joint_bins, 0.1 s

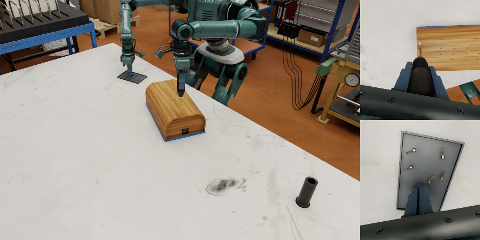R joints 74 54 -102 106 -107 69 -77, 411 -247 775, 0 0 -100, 74 68 0, 2. L joints 103 46 -97 69 -83 96 -14, 558 341 1024, 0 0 -100, -60 -80 0, 31. Torso joints 376. Base. Camera 1225 1058 1586, -54 -59 -60, -74 67 1

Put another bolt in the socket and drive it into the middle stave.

128 128 128 128 128 128 128 8 128 128 128 128 128 128 128 0 128 128 128 128
